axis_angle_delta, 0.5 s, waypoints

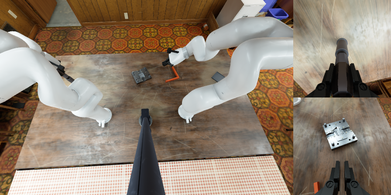R 431 -182 150, 0 77 -64, 100 0 0, 8. L 362 611 184, 1 0 -100, -94 34 -1, 29. Camera -104 -3 782, 36 -2 -93, -5 -100 0

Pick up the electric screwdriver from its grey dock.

right position: 0.0 0.0 0.0; rotation: 0.98 -0.01 0.21 0.2; gripper: 0.9
left position: 0.1 -0.2 5.3; rotation: -0.09 0.66 0.74 0.7; gripper: 0.0
